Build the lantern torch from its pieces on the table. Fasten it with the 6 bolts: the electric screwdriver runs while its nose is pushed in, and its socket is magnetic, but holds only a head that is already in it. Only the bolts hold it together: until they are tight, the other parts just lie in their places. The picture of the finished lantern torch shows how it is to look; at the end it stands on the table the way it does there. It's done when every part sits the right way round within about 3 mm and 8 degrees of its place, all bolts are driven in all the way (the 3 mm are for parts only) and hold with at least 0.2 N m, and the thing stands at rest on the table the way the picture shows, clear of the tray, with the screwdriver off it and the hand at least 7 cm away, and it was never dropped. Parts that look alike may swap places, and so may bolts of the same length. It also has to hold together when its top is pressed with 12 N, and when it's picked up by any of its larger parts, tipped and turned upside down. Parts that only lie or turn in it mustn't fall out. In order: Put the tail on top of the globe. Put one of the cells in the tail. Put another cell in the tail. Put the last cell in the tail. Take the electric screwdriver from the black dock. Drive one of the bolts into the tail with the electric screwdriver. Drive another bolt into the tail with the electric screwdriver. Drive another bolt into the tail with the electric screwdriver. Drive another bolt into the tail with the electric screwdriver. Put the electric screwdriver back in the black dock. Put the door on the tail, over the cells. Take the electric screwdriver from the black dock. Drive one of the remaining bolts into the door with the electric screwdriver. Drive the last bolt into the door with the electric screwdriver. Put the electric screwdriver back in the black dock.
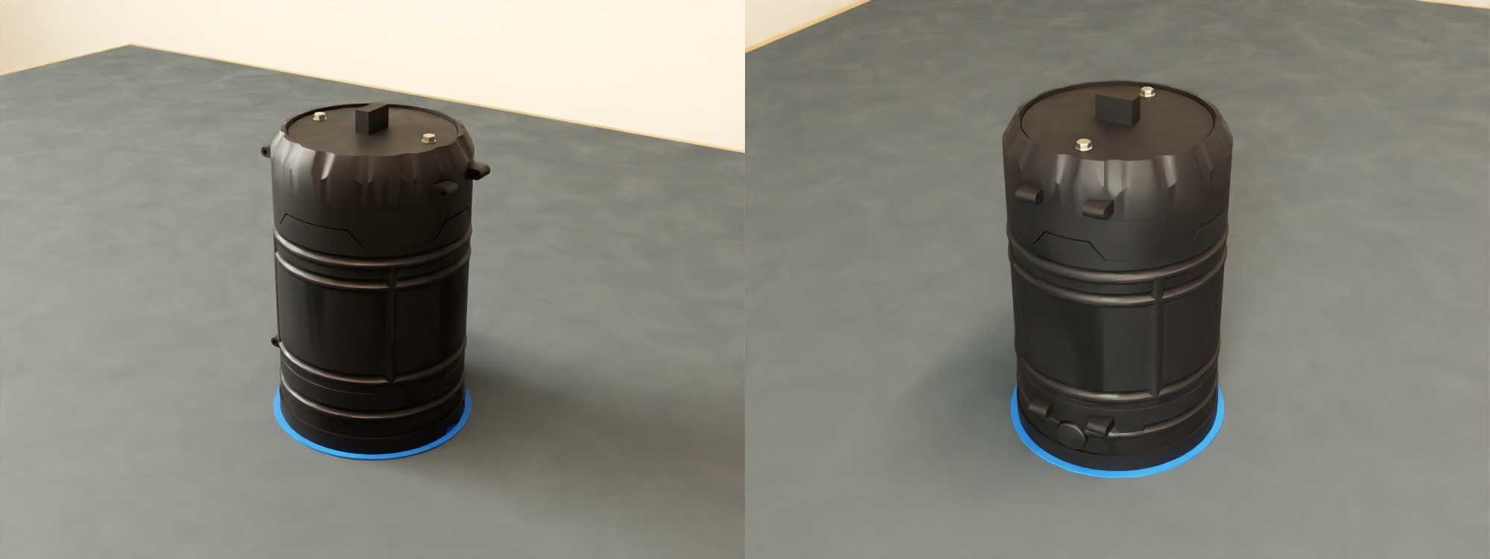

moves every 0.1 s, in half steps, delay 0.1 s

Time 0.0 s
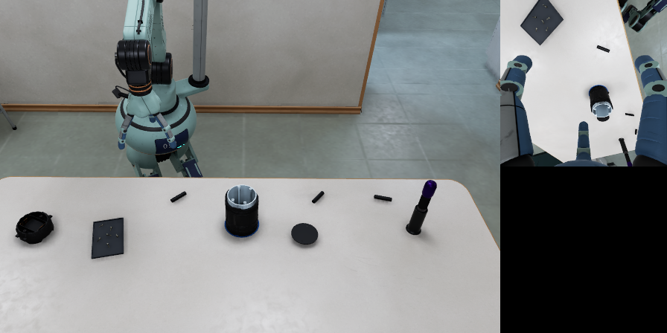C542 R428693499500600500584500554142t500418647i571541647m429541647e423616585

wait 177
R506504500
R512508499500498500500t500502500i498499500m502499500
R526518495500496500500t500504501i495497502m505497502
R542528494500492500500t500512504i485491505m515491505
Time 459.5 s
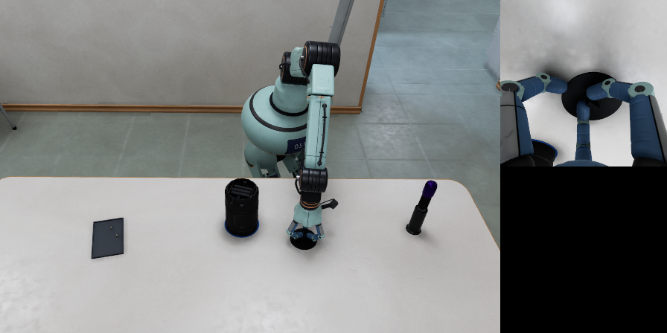C542 R545777477500600500486500401024t500468632i513505629m487507630e551653539

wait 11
Ri500499500
hold
Rm500501501
hold
hold
Ri500502501m501501500
hold
Ri500502500
Ri500501500
hold
hold
R500504496i500499500
R500502496
R500498498t500501500
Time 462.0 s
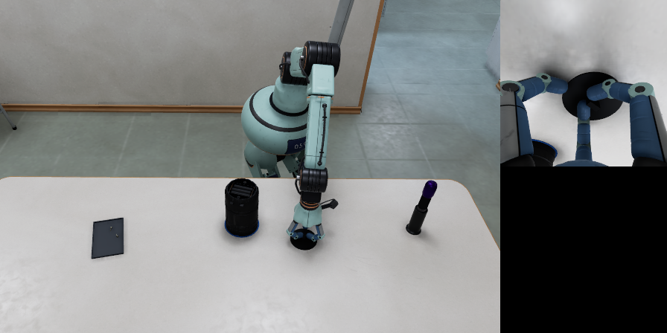C542 R545777477500600500486500401024t500469632i512507629m488507630e551653539

R500490500t500499500i500501500m499499500
R500478500t500497501i501501500m498500500
R500466498t500499500i509506502m491505502
R498456494t500503499i510506502m490506502
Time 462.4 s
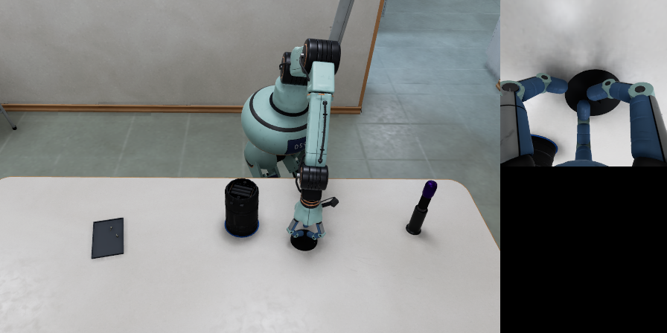C542 R546773477500600500486500401025t500468633i513507629m487507630e551652540

R498448492t500505499i509506502m492505502
R498448492t500504500i505503502
R500458492m498501501
R500474494i501501501
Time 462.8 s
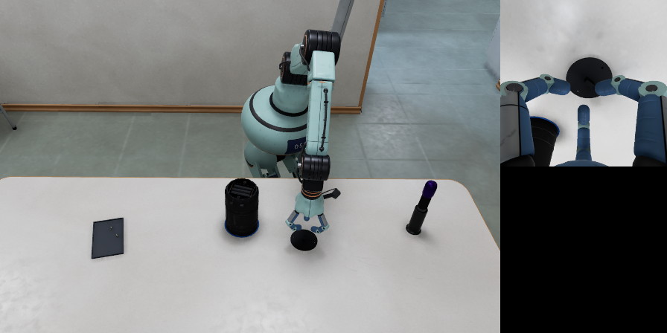C542 R545763475500600499486499401037t500472632i523513632m478513632e551647544

hold
hold
hold
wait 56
R500500500500502500500t500501500
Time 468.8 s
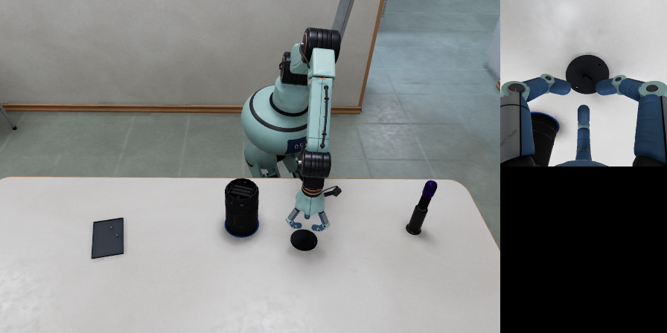C542 R545760475500600500486500401037t500473632i523513633m477513632e551646544

R500510496500508500500t500503499i497498499m503498499
R498524492500516500500t500506497i493496496m507496496
R496538490500522500500t500508496i489493494m511494494
R496546490498526500500t500500501i501501501m499501501
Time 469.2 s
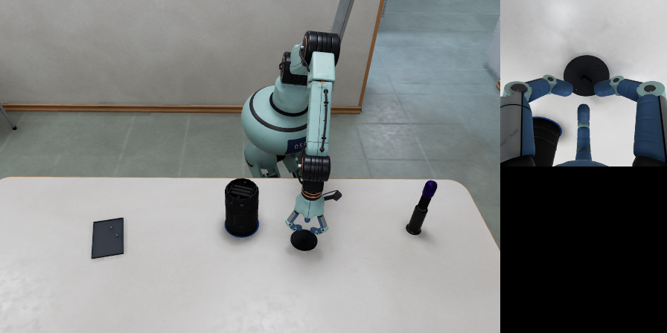C542 R545764474500600500477500403029t500477631i519511631m481511630e551647543

R498542494498520500500
R498532498500510498500i506504504
R498526498t500498501
R498522500500502500500
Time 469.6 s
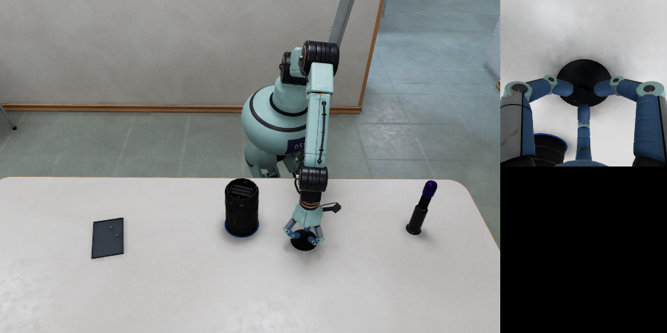C542 R544772473500600500466500406032t500476632i521512632m479512632e550653539

R500516500
R500510502
hold
R500502500
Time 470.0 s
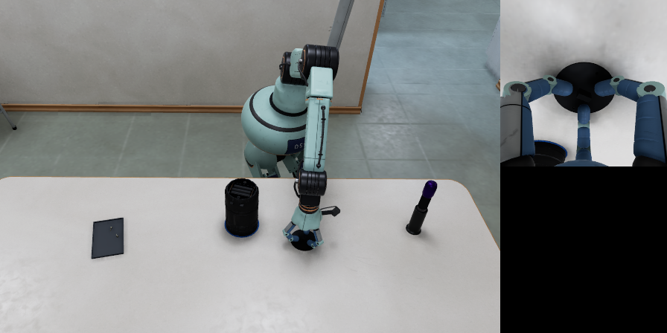C542 R544776473500600500465500406033t500475632i521512633m479512632e550655538

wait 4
Rt500506500i496497500m504498500
hold
Ri496497500m504497500
Rt500504500i496498500m504497500
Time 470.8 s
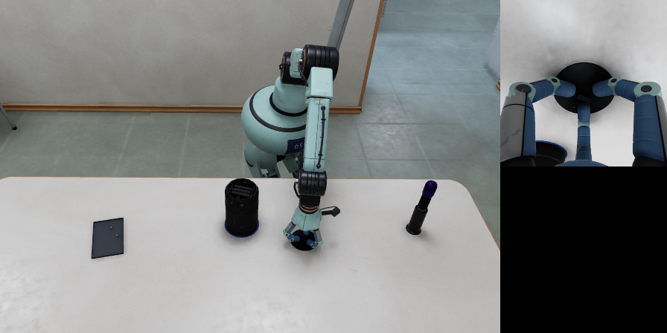C542 R544776473500600500465500406025t500480633i518510633m482511632e550655538

Ri496498500m504497500
Rt500503500i496498500m504498500
Rt500503500i496498500m504498500
Rt500504500i496498500m504498500
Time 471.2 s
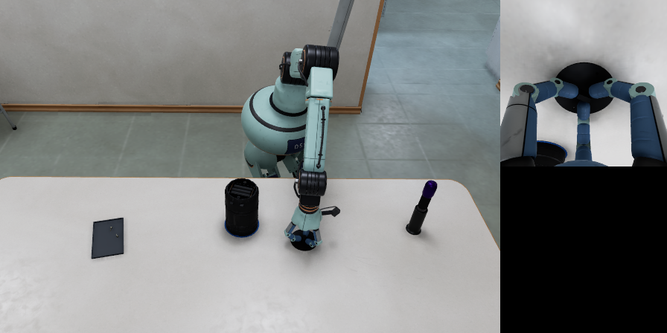C542 R544776473500600500465500406017t500484633i514508633m486508632e550655538

Rt500504500i496497500m504498500
Rt500504500i496497500m504498500
Rt500505500i495497500m504498500
Rt500501499i498499498m502499499
R500500500t500502497i495498496m504497496
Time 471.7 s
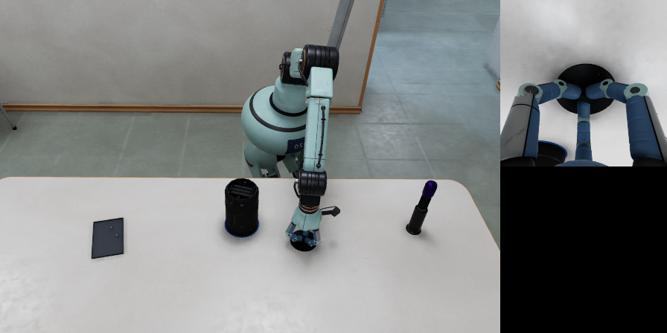C542 R544776473500600500465500406009t500487633i511506633m489506633e550655538

Rt500503496i494497494m506497494
Ri494498495m505497495
Rt500503498i494498496m506498496
Rt500502499
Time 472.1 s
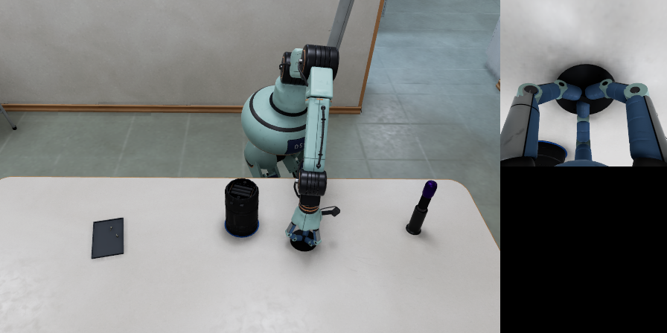C542 R544776473500600500465500406008t500488632i511505632m489505632e550655538

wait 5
Ri494499496
hold
Rm506499496
hold
Rm507499496
R500498500
R500490500i493498496
R500482500t500501500
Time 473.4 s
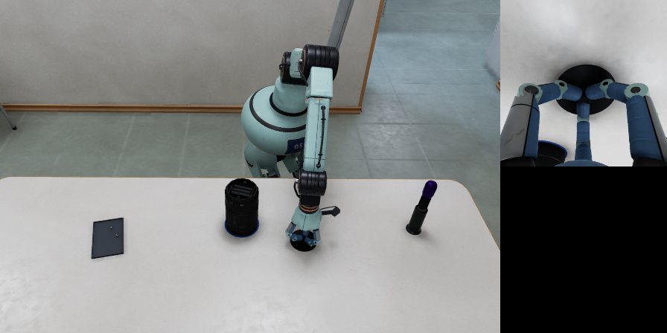C542 R544776473500600500465500406008t500489631i511506632m489505632e550655538

R500468500
R500458502
R500462502
R500476500
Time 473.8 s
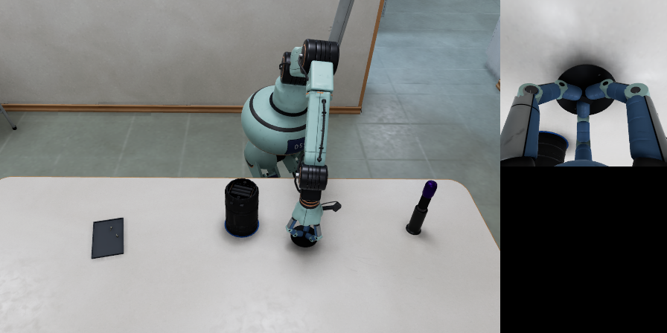C542 R544770473500600499465500406008t500489632i511506632m489506632e550651540

R500490498
R500496498
hold
hold
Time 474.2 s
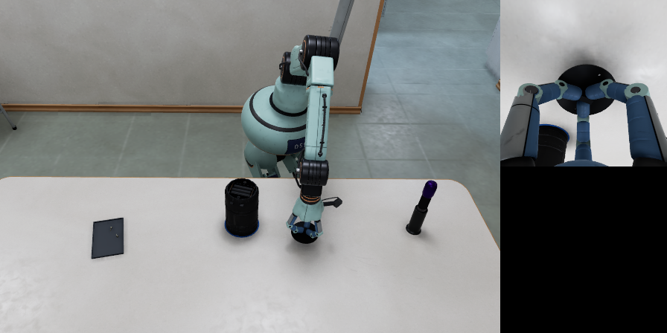C542 R544766473500600500465500406008t500489632i511505632m489506632e550650541

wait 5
Rm508499496
hold
hold
R498492502i493499496m507499496
R498482502
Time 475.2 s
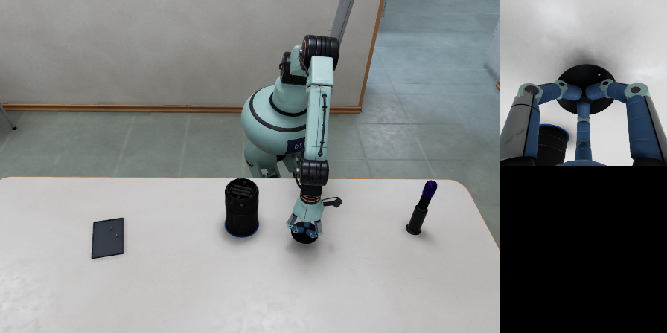C542 R544766473500600500465500406008t500489632i511506633m489506632e550650541

R494468504500506500500
R488456505500512500500t500501500
R480442509500520500500
R471432513500528502500t500501500i492499495
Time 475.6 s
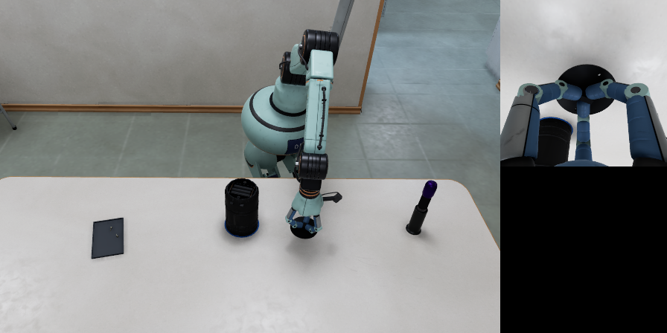C542 R543759473500600499461499408008t500489632i511506633m489506632e550646544

R463430516500532502500t500500499
R457434518500536500500
R455436520500536500500
R453438522502536502500t500501500
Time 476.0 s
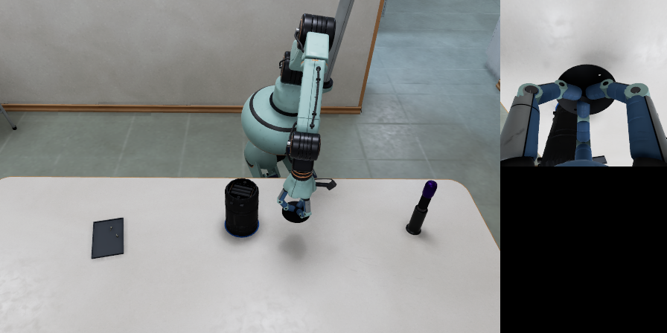C542 R535744477499600499440499420008t500488632i511506633m489506632e547637552

R453442524502536502500
R451444524500536500500
R449446524500534500500
R445448526500536502500
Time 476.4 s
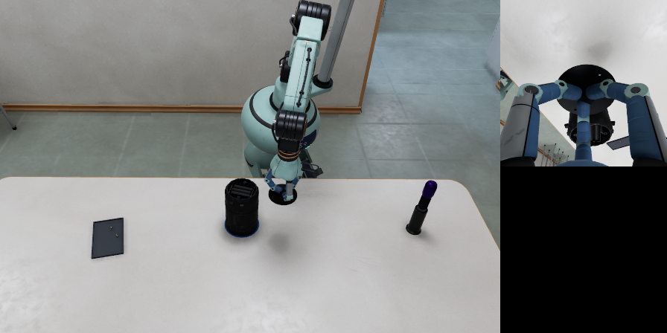C542 R525731482499600499421498439008t500488632i511506633m489506632e544631559

R443452528500538502500
R443456528500538502500
R443460528500540502500
R441464528500544502500
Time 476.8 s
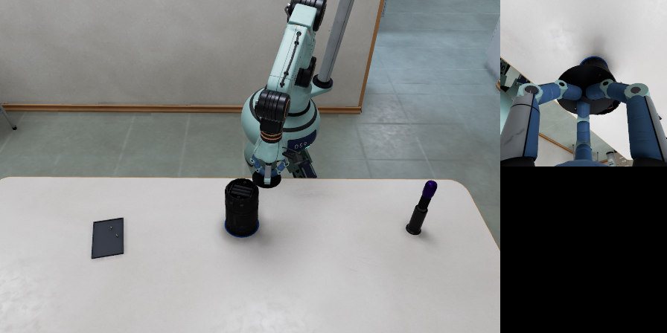C542 R512720488498600499407498464008t500488632i511506633m489506632e541626565

R443476526500548500500
R445488520498550500500
R455502516500546502500t500500501
R467514515500542502500
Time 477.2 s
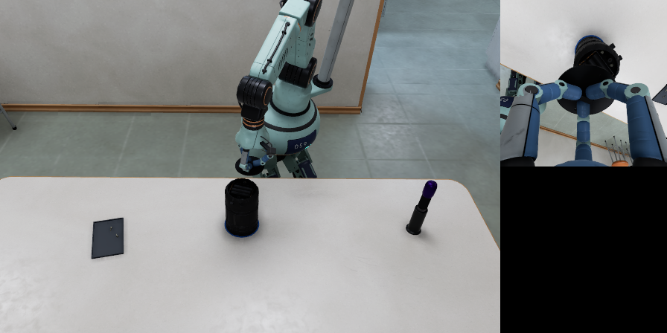C542 R501715493498600499400498494008t500488632i511506633m489506632e537625568

R480520509500532502500
R486522507500524502500t500500499
R492518504500514502500
R496512502498506502500
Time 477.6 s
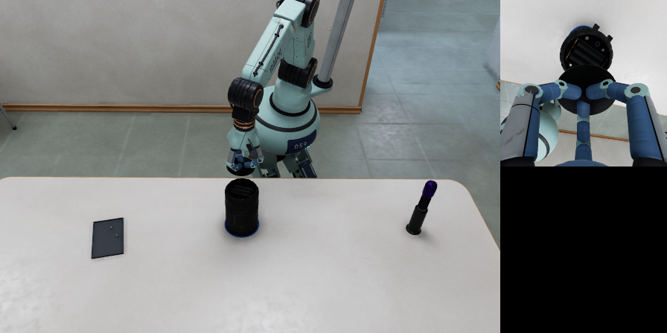C542 R495719496496600500403496524008t500488633i511506633m489506632e535625568

R498506500500502500500
R500502500
R500502500500500500500
hold
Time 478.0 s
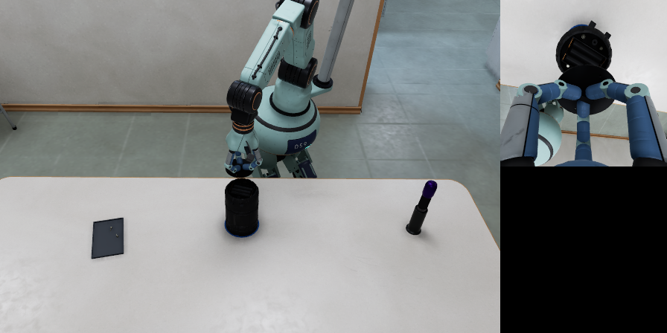C542 R494720496496600500404496527008t500488632i511506633m489506632e535626567

hold
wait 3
Rm507499495
hold
hold
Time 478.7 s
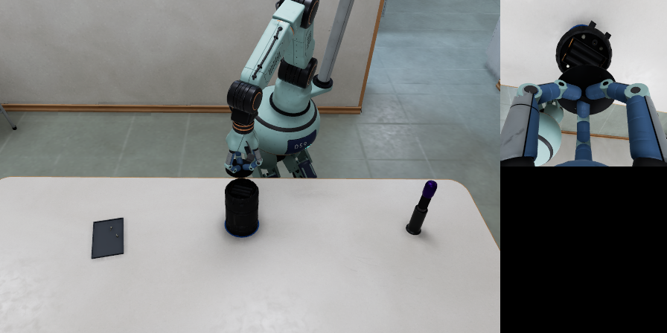C542 R494721496496600499404496527008t500488632i511506633m489506632e535626567

hold
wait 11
Rt500500501
hold
hold
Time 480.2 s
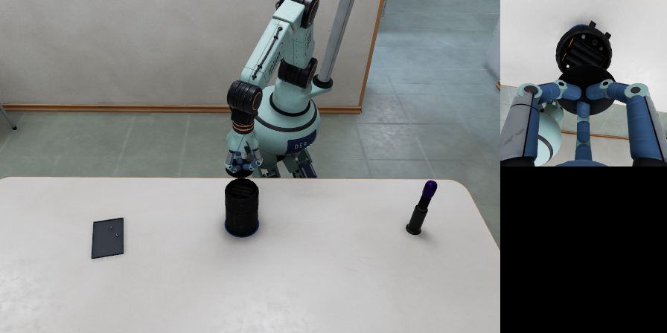C542 R494721496496600499404496527008t500488632i511506632m489506632e535626567

R502508492
R505520484500500498500t500501500
R507532474
R507542466500500498500
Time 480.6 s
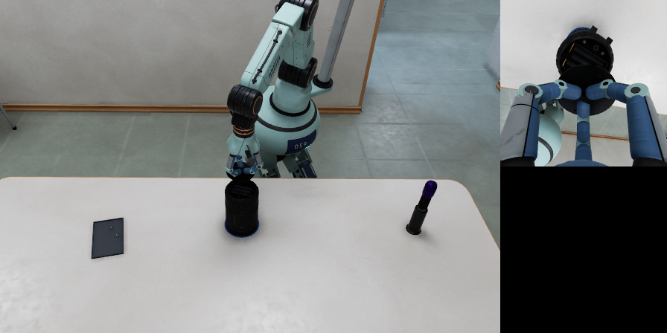C542 R494723494496600500404497527008t500488633i511506632m489506632e534627565

R507544472
R505536482498500498500
R502526494i493499496m507499496
R500516500t500500499
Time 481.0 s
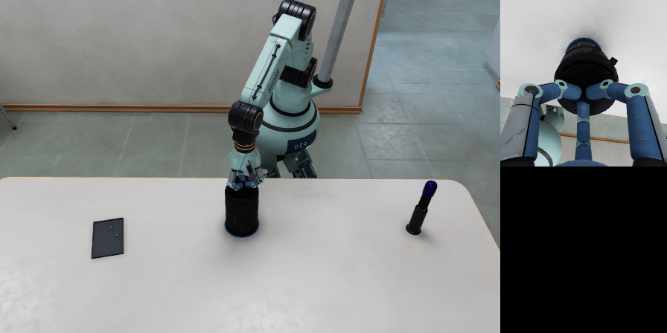C542 R496732488498600499404498527008t500488633i511506632m489506632e533632559

hold
hold
hold
hold
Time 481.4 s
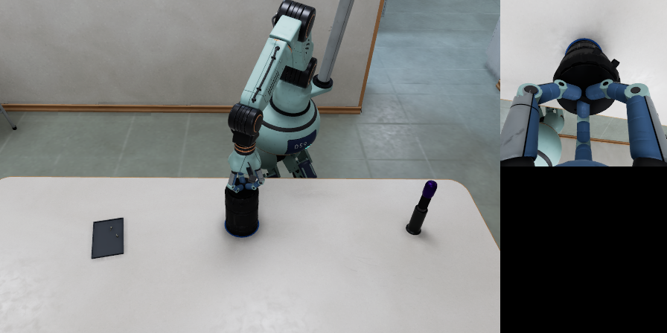C542 R496734488498600499404498527008t500488632i511506632m489506632e532632559

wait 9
R498504500
R498506502
R498506502
R500504502
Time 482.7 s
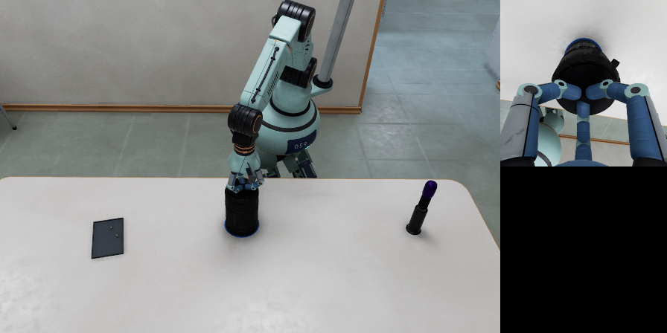C542 R496734489498600499404498527008t500488632i511506632m489506632e532632558

hold
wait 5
R500502498
R500504496
R500506496
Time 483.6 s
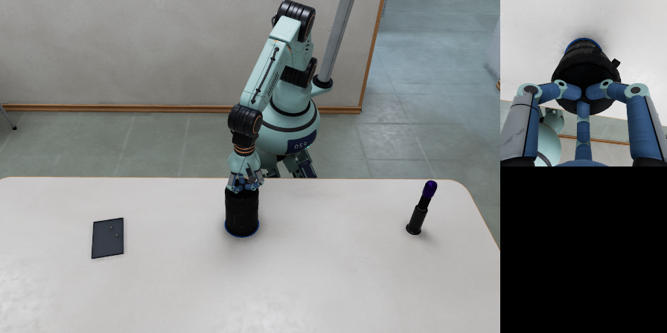C542 R496735489498600499404498527008t500488632i511506632m489506632e532633558

R502504500t500503498i494497496m505497497
R504504502
R504502504
R502500504502500500500
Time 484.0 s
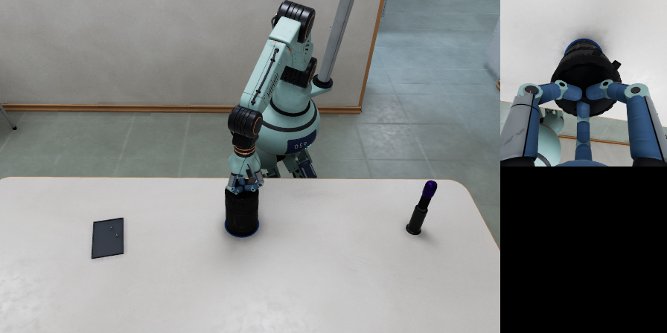C542 R496736489498600499404498527008t500489631i510506632m489506632e532633558

R498502504m505498497
R496502504m505499497
R496502502i493499496
R496502500
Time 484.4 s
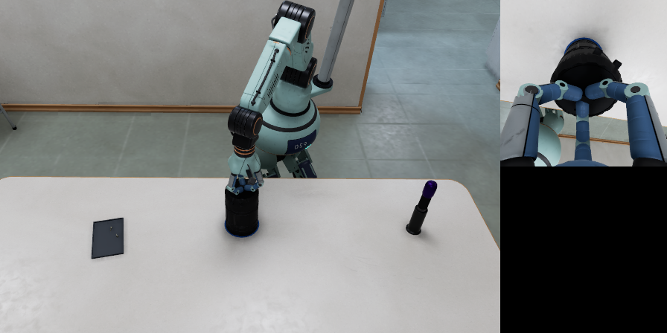C542 R496736489498600500404498527007t500489631i511504632m490504632e532633558

R496502498
R498502496m505501497
R500502496
R500500498m506501497
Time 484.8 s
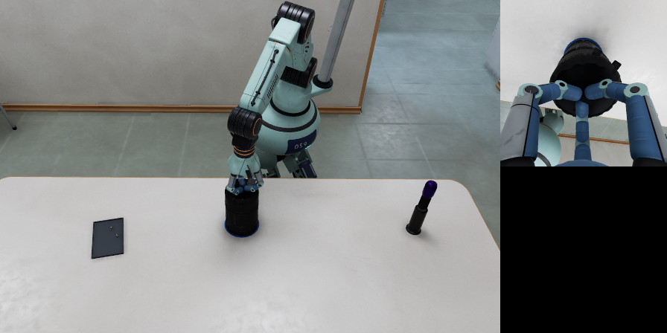C542 R495736489498600500404498527007t500489631i510504632m489504632e532633557

R500500502
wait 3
Rt500501500
hold
hold
Ri496499498m504500499
Rt500500499i499500500m501500500
Rt500498500i501501500m498501500
Rt500496500i503502500m496502500
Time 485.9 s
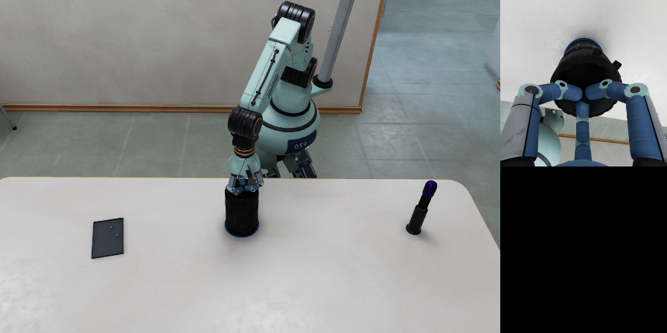C542 R496736489498600500404498527007t500489631i511505632m489504632e532633558

R500496500t500499500i501501500m499501500
R500488502t500498500i503502500m498501500
R500474500t500491500i508505500m492505500
R500458500t500481503i518511505m482512506
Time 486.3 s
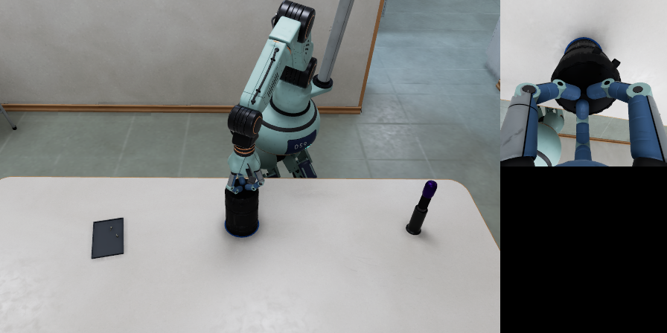C542 R496734489498600500404498527013t500486631i513507632m486506632e532633558

R500450500t500491501i507505501m493505501
R500454500t500489503i513508505m488508506
R500470498t500490508i513508510m488508510
Rt500484512
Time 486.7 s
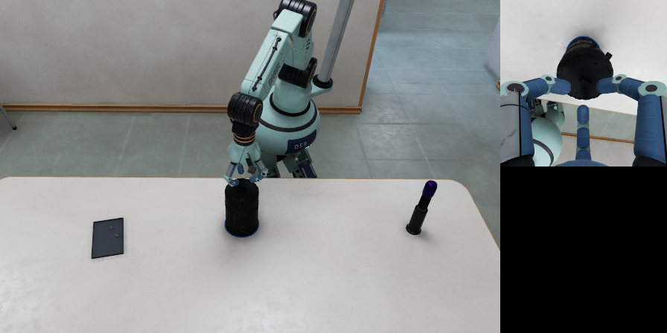C542 R496724489498600499404498527044t500471634i526515636m473515636e533630561

R500498500i508505507
hold
Rt500498502
hold
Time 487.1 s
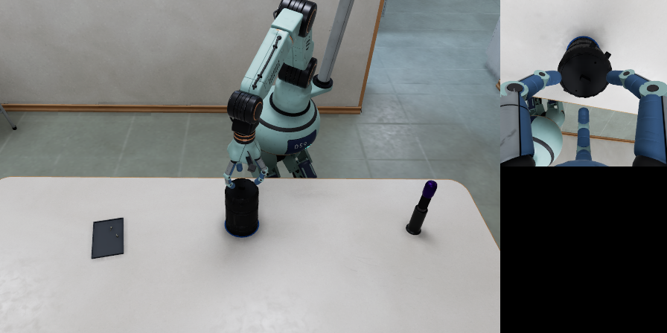C542 R496724489498600500404498527070t500457646i538522645m463521645e533630562

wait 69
Rt500497500i502501501m497502501
Rt500486503i512507504m488507504
Rt500473503i523514503m476514503
Rt500468500i529517500m471517500
